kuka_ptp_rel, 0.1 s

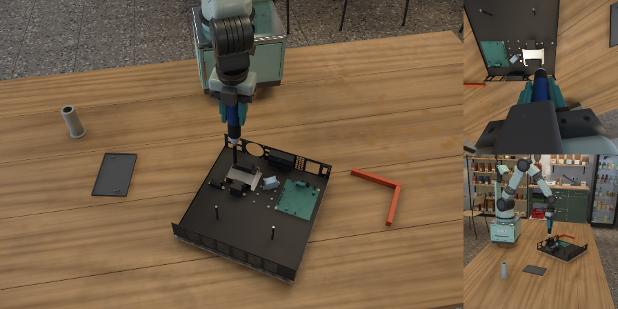R joints 23 24 20 124 -14 34 29, 381 -70 228, -1 1 -100, -38 -92 0, 32. Camera 1050 -164 892, -64 8 -76, 15 99 -2

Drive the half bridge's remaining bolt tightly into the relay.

PTP_REL {A1 1.12, A2 0.12, A3 1.50, A4 0.17, A5 -1.12, A6 0.02, A7 -5.19}
GRIP(0.9)
